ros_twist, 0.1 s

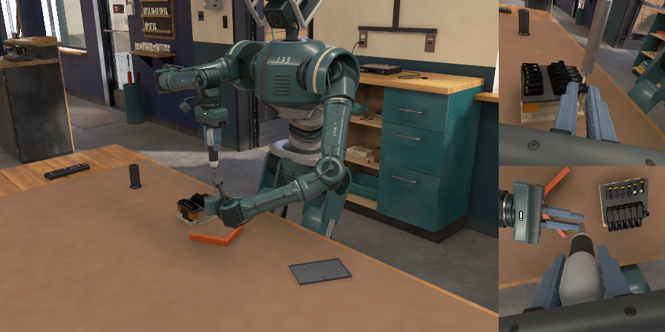R 382 18 283, 0 0 -100, 2 -100 0, 35. L 384 29 113, -40 -91 -14, -92 40 -1, 11. Base. Camera 1211 1233 722, -59 -74 -33, -77 63 -3

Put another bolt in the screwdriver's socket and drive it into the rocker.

right_twist: {linear: {x: 0.000, y: 0.000, z: 0.000}, angular: {x: 0.00, y: 0.00, z: 0.00}}
right_gripper: {position: 0.000}
left_twist: {linear: {x: 0.000, y: 0.000, z: 0.000}, angular: {x: 0.00, y: 0.00, z: 0.00}}
left_gripper: {position: 0.011}
cmd_vel: {linear: {x: 0.000, y: 0.000}, angular: {z: 0.00}}
